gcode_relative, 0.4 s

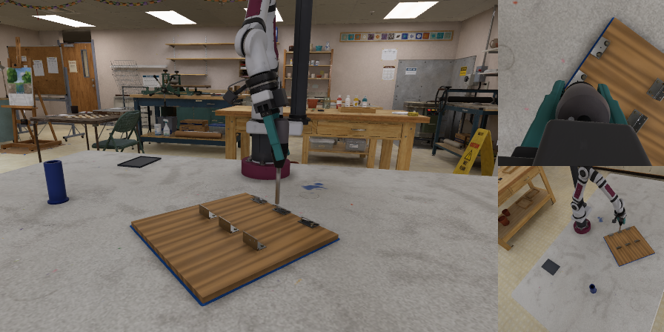R 353 88 152, 6 32 -95, 98 -17 0, 38. Camera 1015 151 295, -95 -20 -26, -21 98 2

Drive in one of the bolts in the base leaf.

G91 G1 X33.5 Y35.9 Z10.1 A-0.3 B-0.7 C0.0 S27.8
